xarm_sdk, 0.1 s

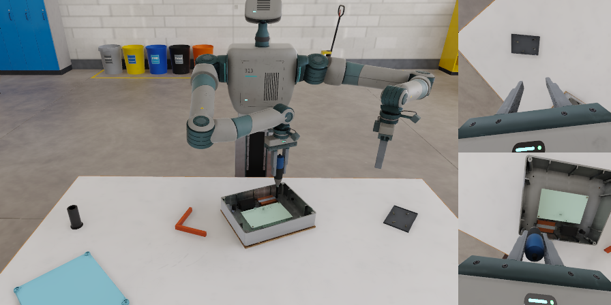R 345 71 157, 1 0 -100, 40 -92 1, 37. L 435 442 258, 0 0 -100, 91 -42 0, 60. Base. Camera 1604 -110 896, -89 -2 -46, -2 100 -1
right.set_servo_cartesian([345.1, 70.9, 157.2, 179.6, -0.2, 23.6])
right.set_gripper_position(243)
left.set_servo_cartesian([435.2, 442.4, 258.1, 180.0, 0.2, 65.3])
left.set_gripper_position(399)
base.move(0.0, 0.0, 0.0)

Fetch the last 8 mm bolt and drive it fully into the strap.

right.set_servo_cartesian([345.5, 71.2, 158.3, 179.7, -0.3, 23.6])
right.set_gripper_position(0)
left.set_servo_cartesian([435.4, 442.5, 257.9, 180.0, 0.2, 65.3])
